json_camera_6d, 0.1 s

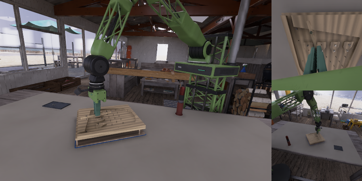R -186 123 647, -6 96 27, -57 -25 78, 5. Base. Camera 379, 5 -96 -26
{"arm": {"position": [-0.186, 0.123, 0.647], "rotation": [-0.817, 0.108, -0.566, -0.573, -0.252, 0.779], "gripper": 0.005}, "base": [0.000, 0.000, 0.000]}

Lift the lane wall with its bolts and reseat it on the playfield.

{"arm": {"position": [-0.152, 0.142, 0.624], "rotation": [-0.889, 0.073, -0.452, -0.455, -0.257, 0.852], "gripper": 0.000}, "base": [0.000, 0.000, 0.000]}
